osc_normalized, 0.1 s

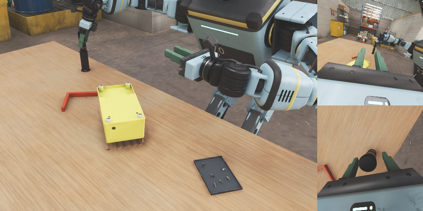R 385 -645 151, 21 -27 -94, -78 -63 1, 68. L 534 95 337, 0 -100 9, -100 0 1, 28. Base. Camera 1160 668 656, -61 -61 -51, -71 70 0

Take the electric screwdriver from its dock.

[0.006, -0.013, -0.003, 0.000, 0.000, 0.000, -0.24, 0.000, 0.000, 0.000, 0.000, 0.000, 0.000, 0.49, 0.000, 0.000, 0.000]
